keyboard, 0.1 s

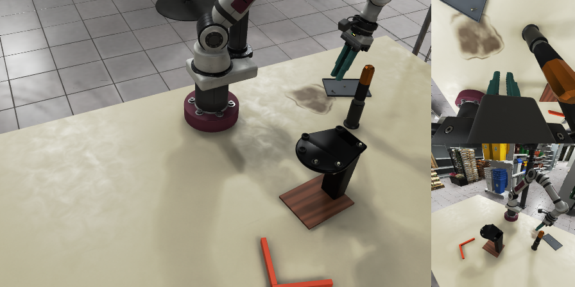R 374 719 1049, -28 95 -13, 42 0 -91, 12. Camera 871, 2 69 72, 100 -2 0

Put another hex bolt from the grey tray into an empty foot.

> d11 f12 w16 i1 q6 l1
